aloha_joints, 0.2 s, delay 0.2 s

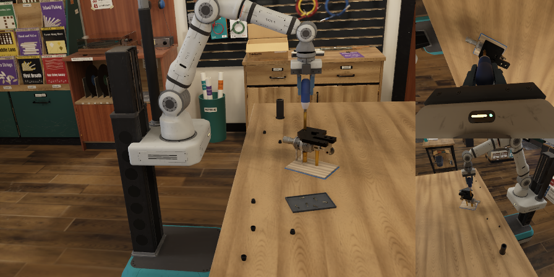R joints 6 21 90 0 69 85, 595 -54 305, 0 0 -100, 100 -1 0, 34. Torso joints 455. Base. Camera 529 -1617 758, -19 91 -38, 98 18 -7
[0.100, 0.367, 1.568, -0.001, 1.209, 1.481, 0.30, 0.455, 0.000, 0.000, 0.000]

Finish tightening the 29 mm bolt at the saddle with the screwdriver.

[0.100, 0.367, 1.572, 0.002, 1.208, 1.480, 0.00, 0.455, 0.000, 0.000, 0.000]
